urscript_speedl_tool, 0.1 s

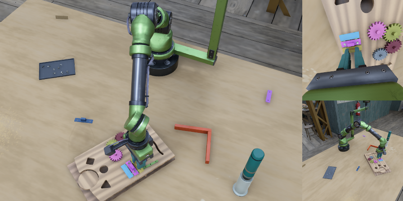R -39 946 511, 0 100 0, -57 0 82, 17. Camera 993, 0 78 63, 100 0 0

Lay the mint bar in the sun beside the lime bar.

speedl(in_tool([0.000, 0.000, 0.000, 0.00, 0.00, 0.00]), a=5)
rq_move(171)
